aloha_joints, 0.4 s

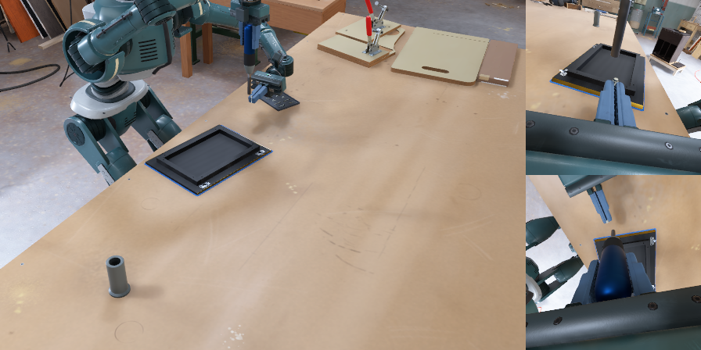R joints 127 2 -98 72 -53 95 -11, 419 52 297, 0 -1 -100, 99 -17 0, 35. L joints 50 58 -68 104 -28 48 -94, 415 88 93, -3 -99 -16, -100 3 -3, 2. Torso joints 267. Base. Camera 1247 -1395 991, -39 72 -58, 88 48 2
[0.881, 1.018, -1.193, 1.819, -0.485, 0.833, -1.635, 0.02, 2.218, 0.033, -1.719, 1.265, -0.921, 1.666, -0.187, 0.32, 0.267, 0.000, 0.000, 0.000]

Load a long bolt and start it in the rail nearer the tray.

[0.769, 0.947, -1.128, 1.776, -0.370, 0.813, -1.749, 0.00, 2.220, 0.033, -1.718, 1.263, -0.920, 1.669, -0.187, 0.00, 0.267, 0.000, 0.000, 0.000]
